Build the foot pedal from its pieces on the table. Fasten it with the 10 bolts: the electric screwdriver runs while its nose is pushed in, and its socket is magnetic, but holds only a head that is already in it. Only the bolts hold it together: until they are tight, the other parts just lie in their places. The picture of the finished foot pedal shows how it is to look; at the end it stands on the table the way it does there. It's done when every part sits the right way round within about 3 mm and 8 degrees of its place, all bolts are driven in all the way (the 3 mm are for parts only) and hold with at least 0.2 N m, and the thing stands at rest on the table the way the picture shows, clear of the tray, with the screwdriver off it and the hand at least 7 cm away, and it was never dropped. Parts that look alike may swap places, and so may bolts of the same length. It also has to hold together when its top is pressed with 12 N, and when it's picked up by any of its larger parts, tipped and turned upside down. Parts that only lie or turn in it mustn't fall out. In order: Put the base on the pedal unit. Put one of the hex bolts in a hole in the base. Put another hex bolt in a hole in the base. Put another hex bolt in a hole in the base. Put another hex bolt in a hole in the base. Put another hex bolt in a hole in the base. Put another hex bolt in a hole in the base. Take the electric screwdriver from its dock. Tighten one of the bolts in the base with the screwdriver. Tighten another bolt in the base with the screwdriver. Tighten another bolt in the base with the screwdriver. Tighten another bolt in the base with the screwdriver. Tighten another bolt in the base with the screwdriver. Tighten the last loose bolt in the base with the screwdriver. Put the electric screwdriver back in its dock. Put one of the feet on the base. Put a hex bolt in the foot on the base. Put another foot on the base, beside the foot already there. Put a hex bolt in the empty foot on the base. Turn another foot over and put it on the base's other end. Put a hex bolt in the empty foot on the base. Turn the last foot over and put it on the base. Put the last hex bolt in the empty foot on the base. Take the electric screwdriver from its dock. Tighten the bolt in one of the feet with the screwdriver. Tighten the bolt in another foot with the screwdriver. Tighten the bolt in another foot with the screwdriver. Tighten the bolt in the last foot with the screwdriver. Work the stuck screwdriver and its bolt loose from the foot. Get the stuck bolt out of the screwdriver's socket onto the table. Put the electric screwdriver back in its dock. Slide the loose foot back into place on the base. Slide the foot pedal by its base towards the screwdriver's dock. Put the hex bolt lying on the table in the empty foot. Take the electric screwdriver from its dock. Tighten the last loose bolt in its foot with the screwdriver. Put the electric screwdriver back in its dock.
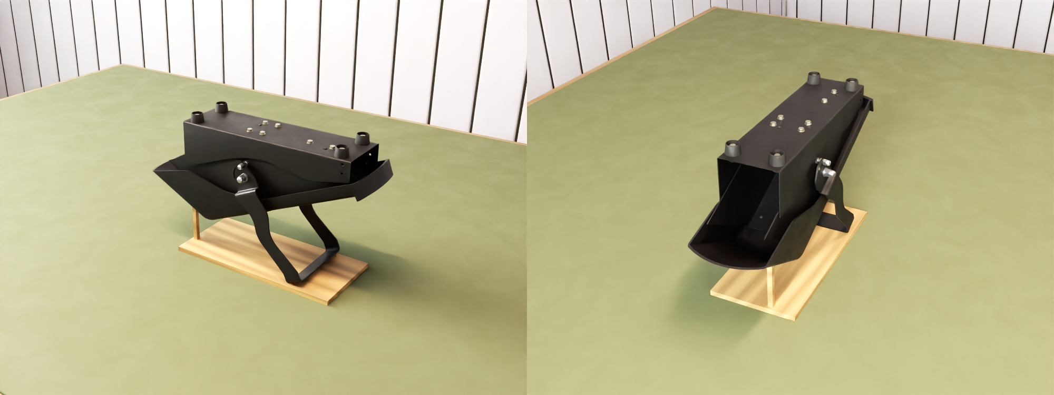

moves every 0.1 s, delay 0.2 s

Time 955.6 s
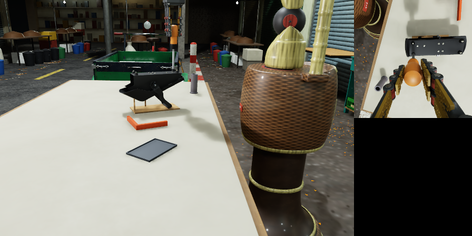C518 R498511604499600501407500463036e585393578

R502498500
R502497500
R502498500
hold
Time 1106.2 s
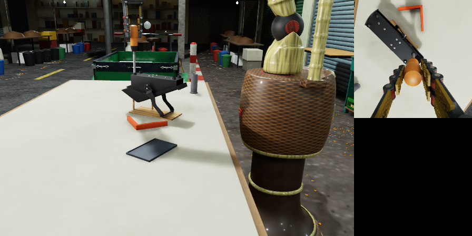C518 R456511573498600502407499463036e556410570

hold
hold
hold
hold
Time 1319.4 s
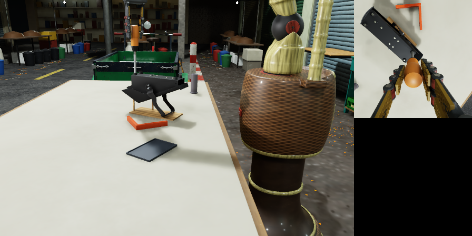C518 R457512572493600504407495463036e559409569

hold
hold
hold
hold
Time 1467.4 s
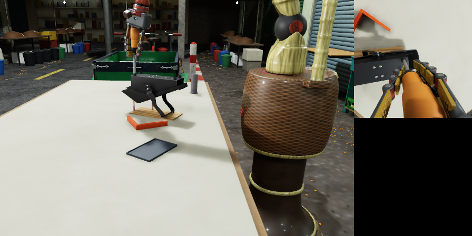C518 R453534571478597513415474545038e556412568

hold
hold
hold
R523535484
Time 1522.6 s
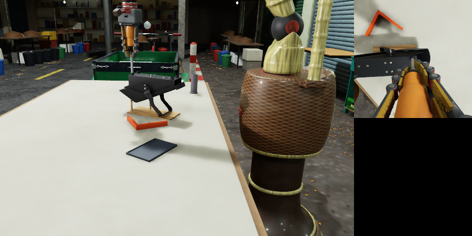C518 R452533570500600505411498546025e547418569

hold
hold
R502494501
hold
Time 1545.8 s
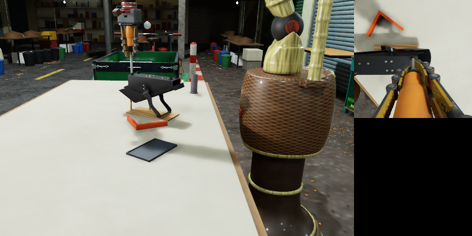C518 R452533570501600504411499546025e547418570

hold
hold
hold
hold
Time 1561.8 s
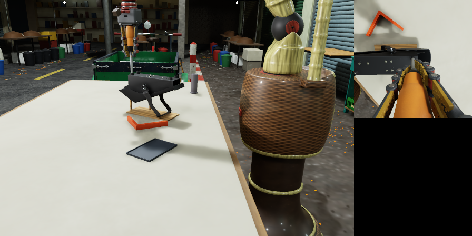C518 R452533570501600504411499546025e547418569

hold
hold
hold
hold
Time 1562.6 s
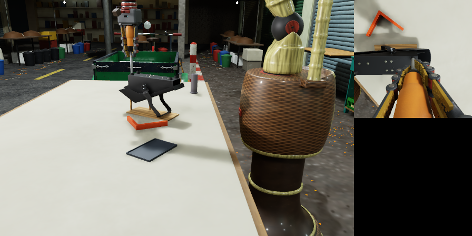C518 R452533570501600504411499546025e547418570

hold
hold
hold
hold
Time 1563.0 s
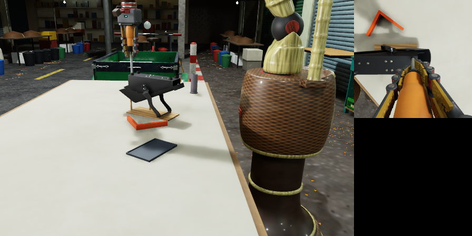C518 R452533570501600504411499546025e547418569

hold
hold
hold
hold
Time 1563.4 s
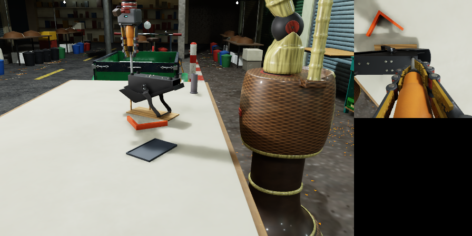C518 R452533570501600504411499546025e547418570

hold
hold
hold
hold
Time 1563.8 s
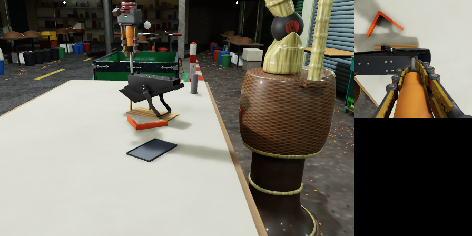C518 R452533570501600504411499546025e547418570

hold
hold
hold
hold
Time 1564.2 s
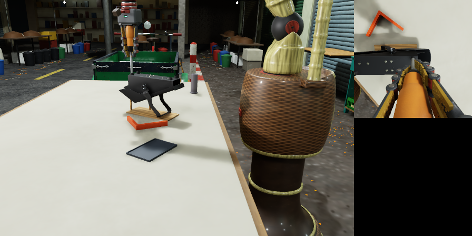C518 R452533570501600504411499546025e547418570

hold
hold
hold
hold
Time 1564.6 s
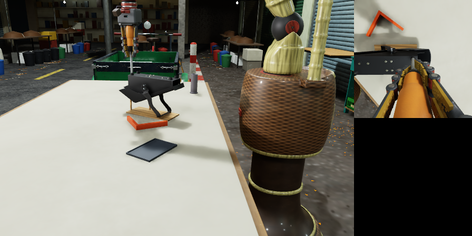C518 R452532570501600504411499546025e547418570

hold
hold
hold
hold
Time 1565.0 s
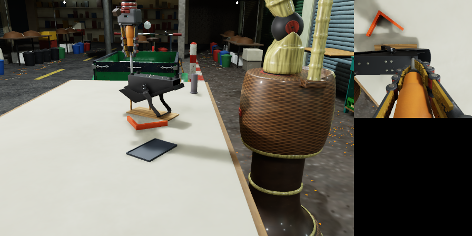C518 R452533570501600504411499546025e547418570

hold
hold
hold
hold
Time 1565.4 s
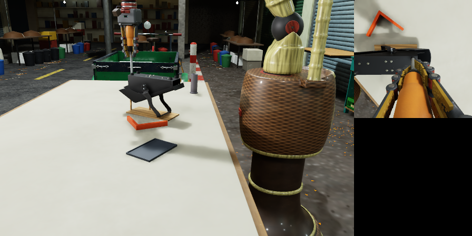C518 R452533570501600504411499546025e547418570

hold
hold
hold
hold
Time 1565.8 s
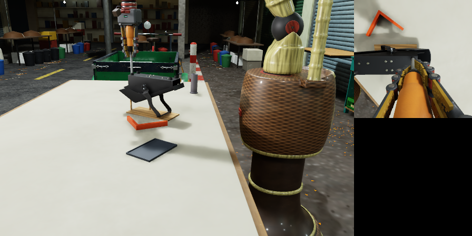C518 R452533570501600504411499546025e547418569

hold
hold
hold
hold
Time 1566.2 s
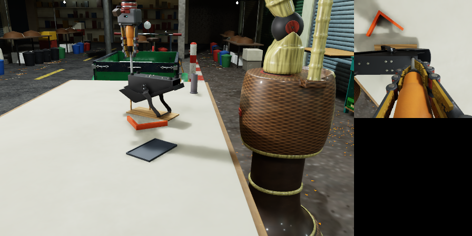C518 R452533570501600504411499546025e547418569

hold
hold
hold
hold
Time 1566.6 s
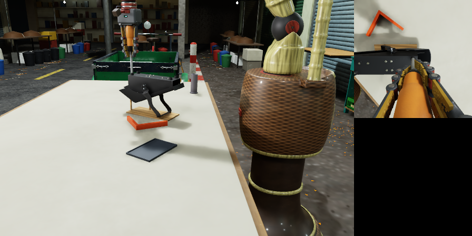C518 R452532570501600504411499546025e547418569

hold
hold
hold
hold
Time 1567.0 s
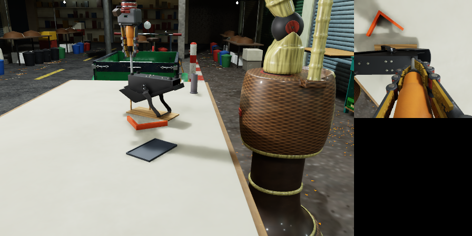C518 R452533570501600504411499546025e547418569

hold
hold
hold
hold
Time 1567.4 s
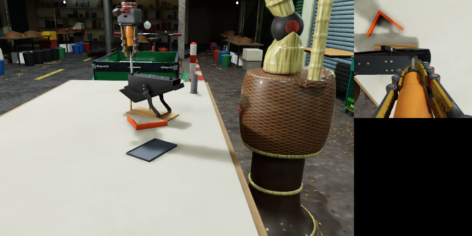C518 R452532570501600504411499546025e547418569

hold
hold
hold
hold
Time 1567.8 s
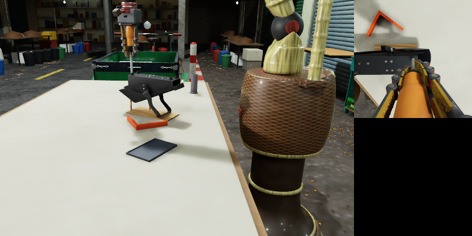C518 R452533570501600504411499546025e547418570

hold
hold
hold
hold
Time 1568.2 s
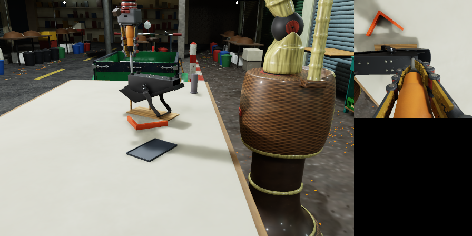C518 R452533570501600504411499546025e547418569

hold
hold
hold
hold
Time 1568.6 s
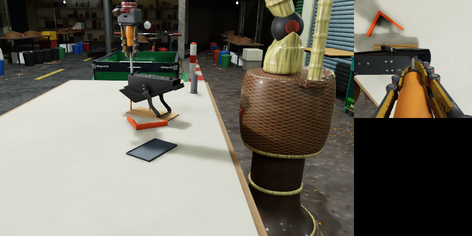C518 R452533570501600504411499546025e547418570

hold
hold
hold
hold
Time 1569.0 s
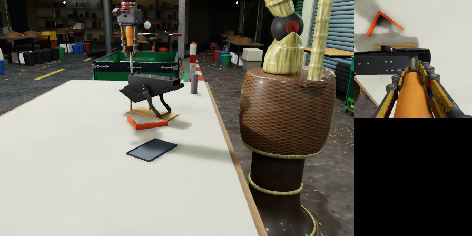C518 R452532570501600504411499546025e547418570

hold
hold
hold
hold
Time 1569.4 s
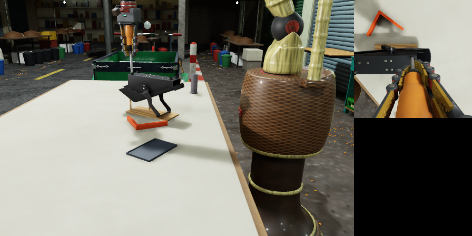C518 R452532570502600504411500546025e546419570

hold
hold
hold
hold
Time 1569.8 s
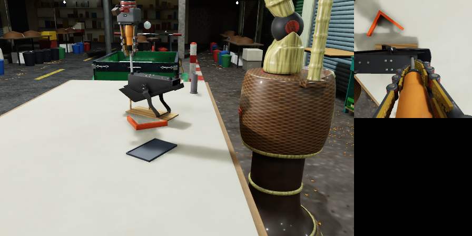C518 R452532570502600504411500546025e546419570

hold
hold
hold
hold
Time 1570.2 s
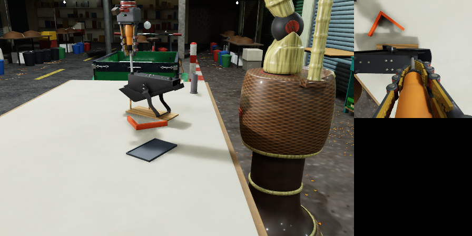C518 R452532570503600503411501546025e546419570

hold
hold
hold
hold
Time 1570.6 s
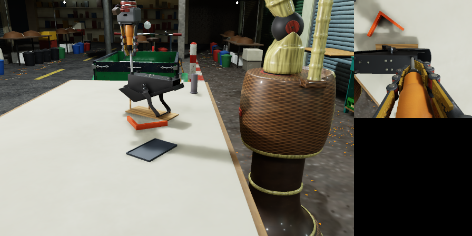C518 R452531570502600503411500546025e546419570

hold
hold
hold
hold
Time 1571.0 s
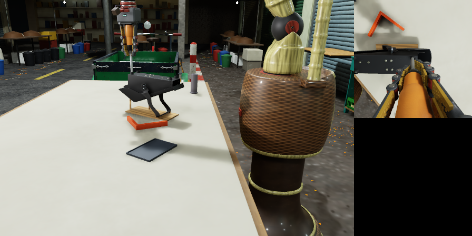C518 R452532570502600503411501546025e546419570

hold
hold
hold
hold
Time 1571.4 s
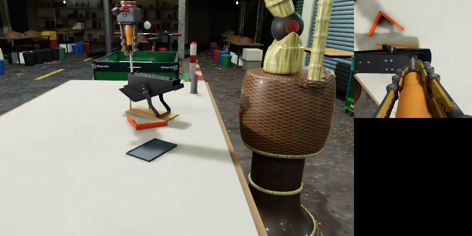C518 R452532570502600503411501546025e546419570

hold
hold
hold
hold
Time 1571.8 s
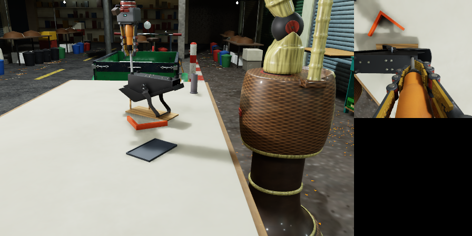C518 R452532570503600503411501546025e546419570

hold
hold
hold
hold
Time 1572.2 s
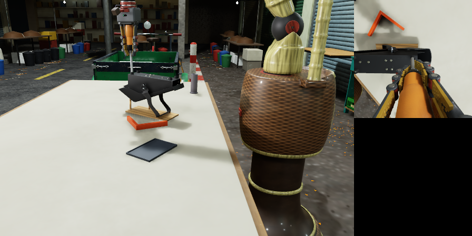C518 R452531570502600504411501546025e546419570

hold
hold
hold
hold
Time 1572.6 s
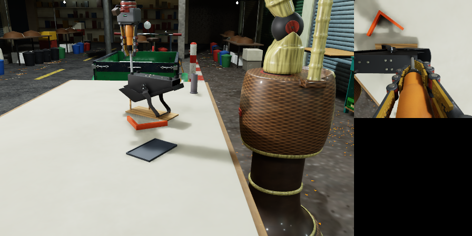C518 R452531570502600504411500546025e546419570

hold
hold
hold
hold
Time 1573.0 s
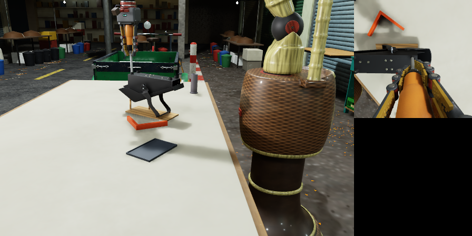C518 R452532571502600504411500546025e546419570

hold
hold
hold
hold
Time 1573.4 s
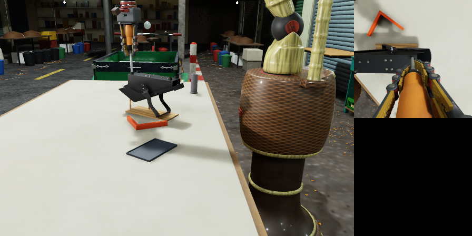C518 R452531570502600504411500546025e546419570

hold
hold
hold
hold
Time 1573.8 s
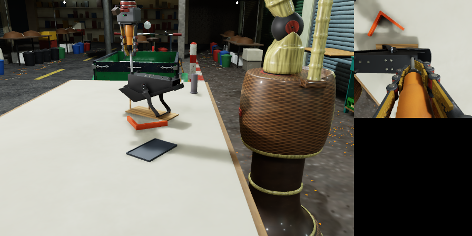C518 R452531570502600503411501546025e546419570

hold
hold
hold
hold
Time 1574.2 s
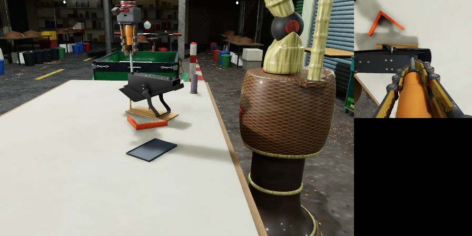C518 R452531570503600503411501546025e546419570

hold
hold
hold
hold
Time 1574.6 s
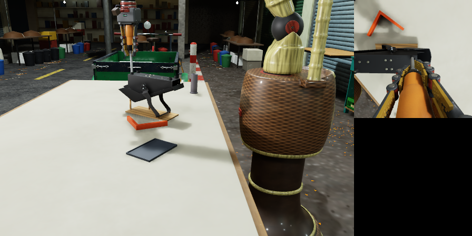C518 R452531570502600504411500546025e546419570

hold
hold
hold
hold
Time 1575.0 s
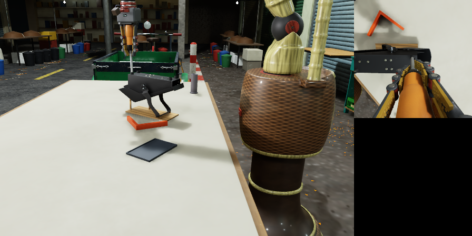C518 R452531570502600504411500546025e546419570

hold
hold
hold
hold
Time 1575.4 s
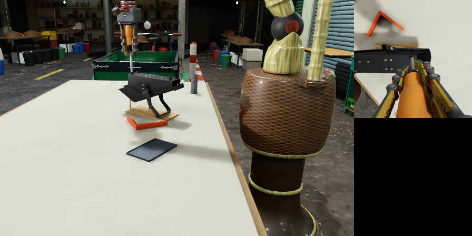C518 R452531570502600504411500546025e546419570

hold
hold
hold
hold
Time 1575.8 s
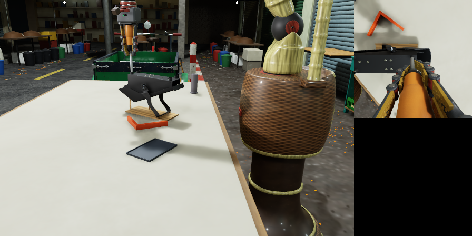C518 R452531570502600504411500546025e546419570

hold
hold
hold
hold
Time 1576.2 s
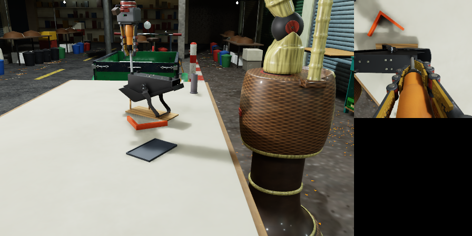C518 R452531570502600504411500546025e546419570

hold
hold
hold
hold
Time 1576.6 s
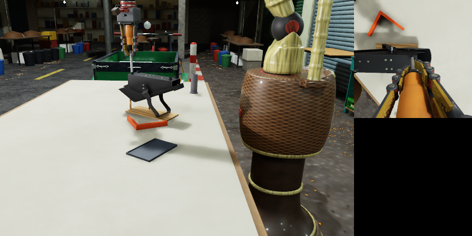C518 R452531570503600503411501546025e546419570

hold
hold
hold
hold
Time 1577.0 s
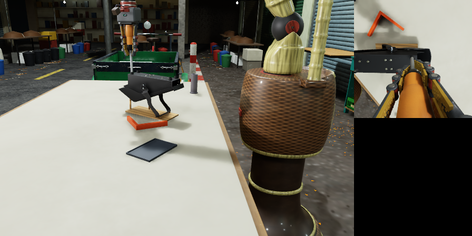C518 R452531570502600503411500546025e546419570

hold
hold
hold
hold
